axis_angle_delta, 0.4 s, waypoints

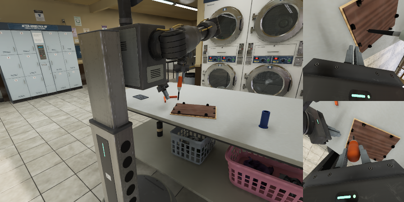R 524 -11 232, -1 9 -100, 80 -60 -6, 34. L 483 76 89, -1 -53 -85, -31 -80 51, 5. Base. Camera -520 -654 492, 70 63 -32, 66 -75 -5

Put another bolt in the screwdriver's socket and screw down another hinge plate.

right position: 0.9 3.1 -2.3; rotation: -0.82 -0.11 -0.56 5.5; gripper: 2.4
left position: 1.6 7.5 -1.0; rotation: 0.13 0.48 0.87 47.2; gripper: 0.8
base: 0.0 0.0 0.0
